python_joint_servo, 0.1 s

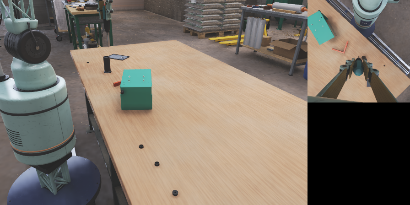R joints 10 -1 127 1 54 -6, 469 -70 355, 1 2 -100, 8 100 2, 33. Torso joints 15. Base. Camera -607 -960 538, 78 43 -46, 48 -88 0
arm.servo_j([0.175, -0.014, 2.213, 0.026, 0.938, -0.110])
arm.gripper.move(0.033)
torso.move(0.015)
base.move(0.000, 0.000, 0.000)

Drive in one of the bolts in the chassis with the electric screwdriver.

arm.servo_j([0.273, -0.048, 2.229, -0.006, 0.962, -0.186])
arm.gripper.move(0.020)
